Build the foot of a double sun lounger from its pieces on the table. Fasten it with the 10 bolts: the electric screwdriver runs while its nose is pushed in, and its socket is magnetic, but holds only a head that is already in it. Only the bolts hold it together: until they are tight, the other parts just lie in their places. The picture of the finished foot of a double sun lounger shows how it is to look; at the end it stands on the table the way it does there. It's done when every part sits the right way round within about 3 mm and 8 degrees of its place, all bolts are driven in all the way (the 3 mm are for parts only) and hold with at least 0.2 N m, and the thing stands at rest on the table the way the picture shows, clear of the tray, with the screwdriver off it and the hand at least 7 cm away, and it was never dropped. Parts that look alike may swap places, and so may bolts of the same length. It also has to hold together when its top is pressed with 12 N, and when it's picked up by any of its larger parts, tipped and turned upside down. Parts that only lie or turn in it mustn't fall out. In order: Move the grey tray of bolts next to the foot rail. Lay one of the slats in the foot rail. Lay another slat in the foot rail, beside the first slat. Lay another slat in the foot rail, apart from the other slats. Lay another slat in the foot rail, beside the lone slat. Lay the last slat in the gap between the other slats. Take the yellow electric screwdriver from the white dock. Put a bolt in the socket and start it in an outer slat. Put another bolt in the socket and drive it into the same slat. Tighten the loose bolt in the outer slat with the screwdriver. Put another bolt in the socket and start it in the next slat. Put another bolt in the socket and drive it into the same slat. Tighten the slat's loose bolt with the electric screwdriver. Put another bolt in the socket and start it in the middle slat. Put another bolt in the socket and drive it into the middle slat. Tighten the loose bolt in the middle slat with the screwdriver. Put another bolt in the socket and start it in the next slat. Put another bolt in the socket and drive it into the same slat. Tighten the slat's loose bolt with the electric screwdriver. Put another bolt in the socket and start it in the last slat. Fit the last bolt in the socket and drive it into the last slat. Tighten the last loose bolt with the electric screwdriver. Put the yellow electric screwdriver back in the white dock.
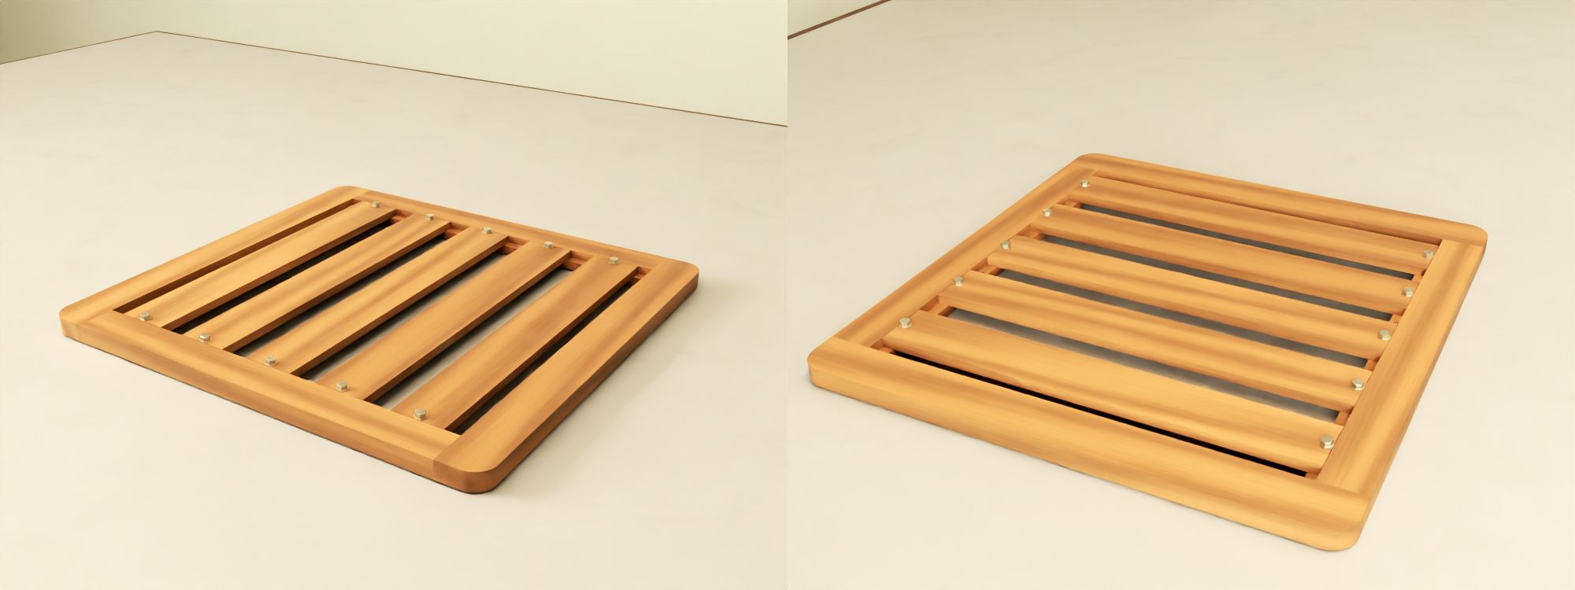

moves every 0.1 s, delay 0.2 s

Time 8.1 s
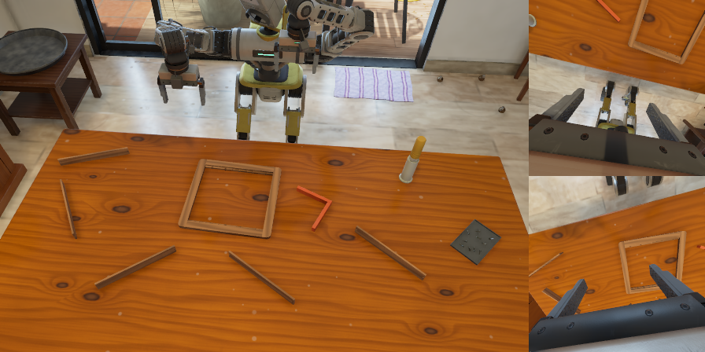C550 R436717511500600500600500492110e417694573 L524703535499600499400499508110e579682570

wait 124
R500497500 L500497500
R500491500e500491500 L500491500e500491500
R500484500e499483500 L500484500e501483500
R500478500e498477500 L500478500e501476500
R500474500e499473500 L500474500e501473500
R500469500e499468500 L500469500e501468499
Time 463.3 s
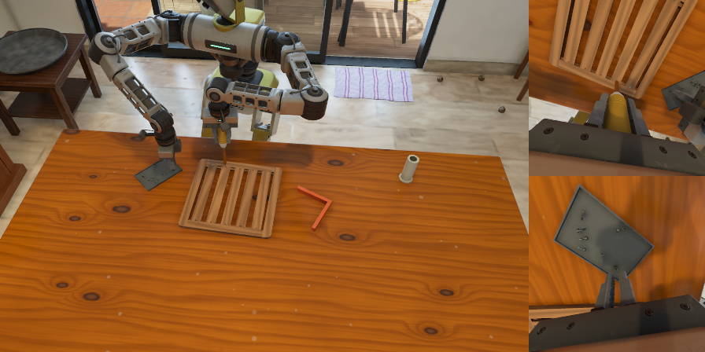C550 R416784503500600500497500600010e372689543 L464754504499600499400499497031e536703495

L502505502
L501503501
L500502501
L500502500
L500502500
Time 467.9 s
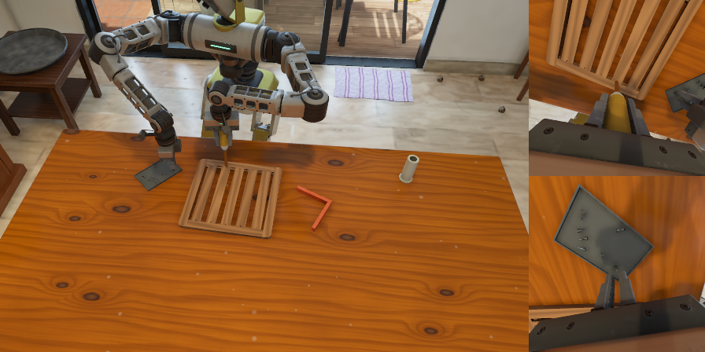C550 R416784503500600500496500600010e372689543 L465757505499600499400499497031e537705496

L501503500
hold
hold
hold
L501503499
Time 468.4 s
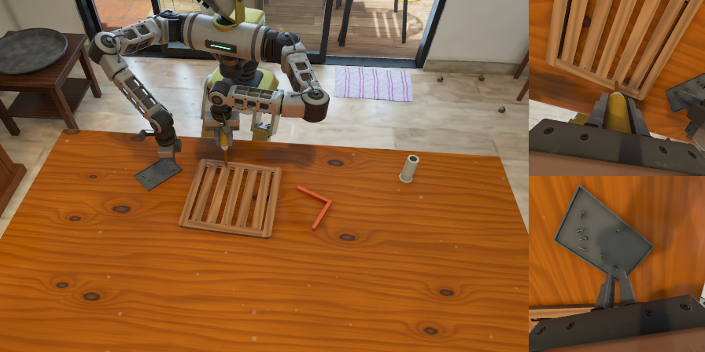C550 R416784503500600500497500600010e372689543 L465758505499600499400499497031e537705496

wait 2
L501502500
L500500500
hold
L501501500
L500502500
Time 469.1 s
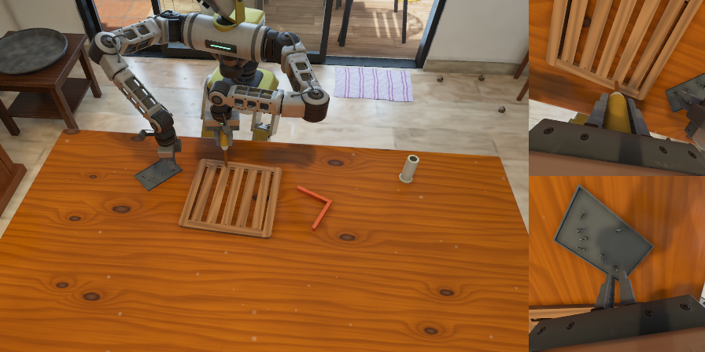C550 R416784503500600500496500600010e372689543 L465757505499600499400499497031e537705496

L498502502
L499502501
L501502498
L502501498
L500499501
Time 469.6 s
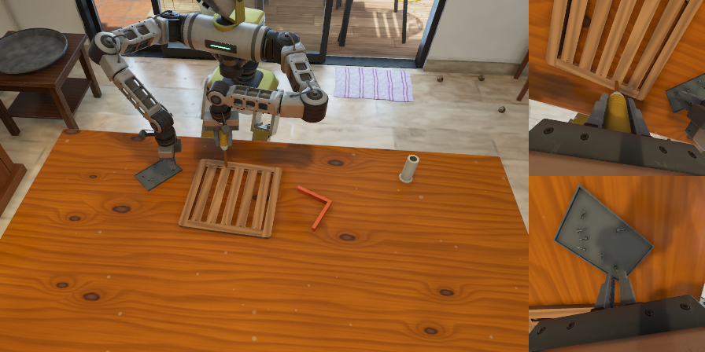C550 R416784503500600500497500600010e372689543 L465758505500600499400500497031e536705495

L498499502
L497499500
hold
L500500500
L501500500
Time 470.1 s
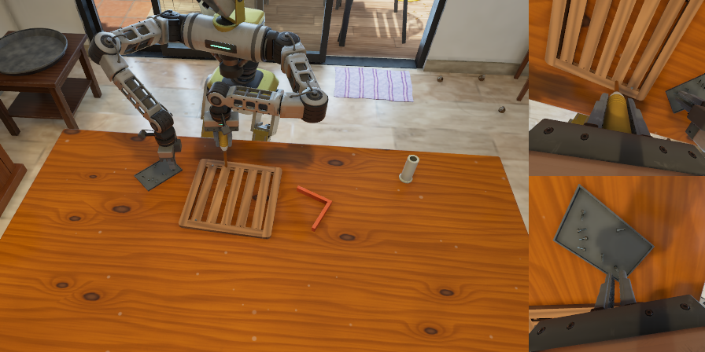C550 R416784503500600500497500600010e372689543 L464758505500600499400500497031e536706495

hold
hold
hold
hold
hold
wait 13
